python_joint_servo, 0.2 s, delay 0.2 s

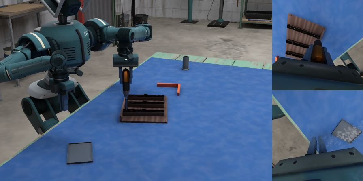R joints 73 73 -61 119 -88 103 -42, 375 -330 130, 0 1 -100, 100 -5 0, 9. L joints 98 6 -83 76 -83 100 23, 465 -35 180, -1 0 -100, -76 -65 1, 32. Torso joints 273. Base. Camera 1478 -1224 747, -58 73 -37, 78 62 -1
right.servo_j([1.282, 1.280, -1.070, 2.076, -1.533, 1.804, -0.741])
right.gripper.move(0.009)
left.servo_j([1.719, 0.099, -1.452, 1.335, -1.446, 1.738, 0.395])
left.gripper.move(0.032)
torso.move(0.273)
base.move(0.000, 0.000, 0.000)

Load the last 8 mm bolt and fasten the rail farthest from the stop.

left.servo_j([1.719, 0.105, -1.452, 1.341, -1.444, 1.740, 0.395])
left.gripper.move(0.000)
